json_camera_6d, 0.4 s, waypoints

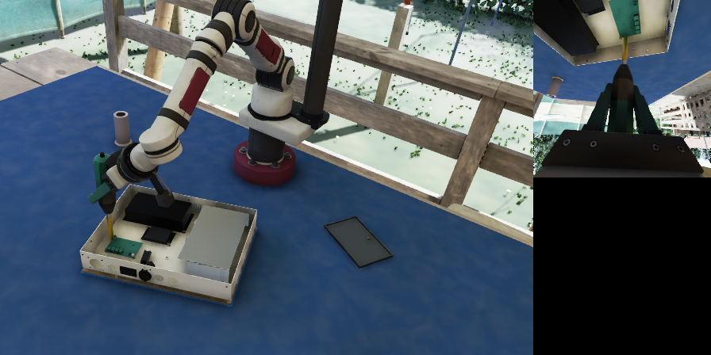R -330 31 969, -63 36 69, -52 46 -72, 34. Camera 768, 9 -81 -58
{"arm": {"position": [-0.330, 0.031, 0.969], "rotation": [0.573, 0.812, 0.110, -0.518, 0.463, -0.719], "gripper": 0.034}}

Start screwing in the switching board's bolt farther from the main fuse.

{"arm": {"position": [-0.330, 0.028, 0.967], "rotation": [0.572, 0.813, 0.110, -0.519, 0.463, -0.719], "gripper": 0.000}}
